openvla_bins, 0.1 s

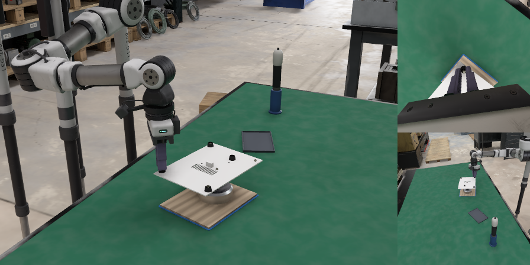R -89 73 1204, 1 92 40, -21 -39 90, 12. Base. Camera 670, -1 -92 -40

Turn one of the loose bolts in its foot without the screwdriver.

128 128 128 128 128 128 28 128 128 128
